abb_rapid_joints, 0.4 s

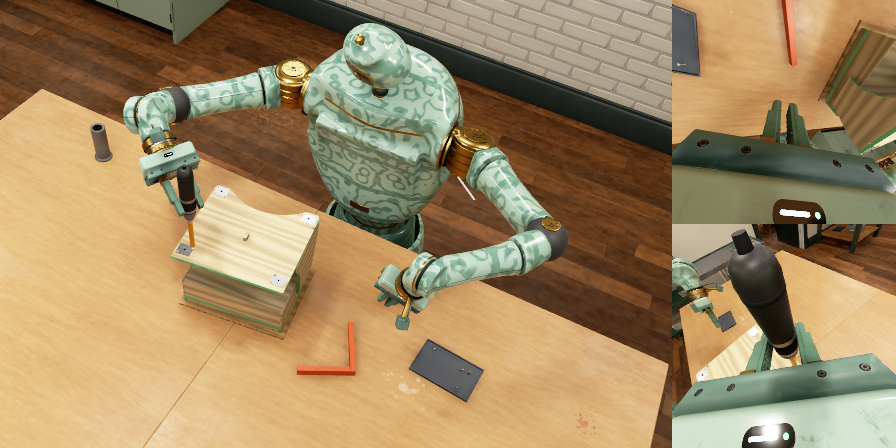R joints 103 46 -49 84 -96 81 -46, 662 -181 362, 44 78 -45, 87 -50 0, 31. L joints 118 54 -96 99 -90 101 15, 514 217 145, -19 -39 -90, 10 -92 38, 10. Torso joints 171. Camera 1436 442 1442, -61 -24 -75, -45 89 8
T_ROB_R: MoveAbsJ [102.5,45.6,-49.3,83.7,-96.5,80.7,-45.5], vmax, fine, tool0;
T_ROB_R: g_MoveTo 31.4;
T_ROB_L: MoveAbsJ [117.5,54.3,-95.9,98.8,-90.2,101.1,15.3], vmax, fine, tool0;
T_ROB_L: g_MoveTo 9.5;
Set_torso [170.7];

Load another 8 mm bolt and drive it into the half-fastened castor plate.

T_ROB_R: MoveAbsJ [100.6,46.3,-49.2,82.4,-95.7,80.0,-48.3], vmax, fine, tool0;
T_ROB_R: g_MoveTo 21.9;
T_ROB_L: MoveAbsJ [117.8,62.0,-99.9,106.8,-103.5,100.7,57.5], vmax, fine, tool0;
T_ROB_L: g_MoveTo 9.8;
